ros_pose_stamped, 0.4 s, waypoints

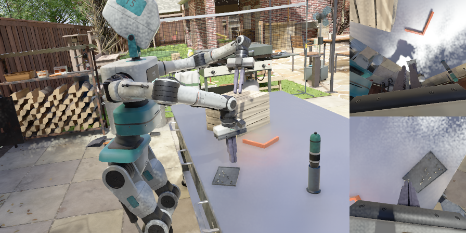R 506 -182 813, 4 10 -99, -88 -47 -9, 2. L 537 88 1049, -14 -51 -85, 96 -26 0, 12. Base. Camera 546 -1351 1380, -22 93 -29, 97 20 -11
right_pose: {position: {x: 0.5060, y: -0.1823, z: 0.8134}, orientation: {x: -0.858, y: 0.511, z: 0.006, w: 0.054}}
right_gripper: {position: 0.0017}
left_pose: {position: {x: 0.5368, y: 0.0880, z: 1.0492}, orientation: {x: 0.764, y: 0.584, z: -0.218, w: 0.164}}
left_gripper: {position: 0.0118}
base: {forward: 0.0000, left: 0.0000, turn_left: 0.000}

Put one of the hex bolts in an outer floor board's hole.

right_pose: {position: {x: 0.5078, y: -0.1462, z: 0.8399}, orientation: {x: -0.935, y: 0.307, z: 0.002, w: 0.176}}
right_gripper: {position: 0.0000}
left_pose: {position: {x: 0.5309, y: 0.0678, z: 1.0139}, orientation: {x: 0.764, y: 0.584, z: -0.219, w: 0.165}}
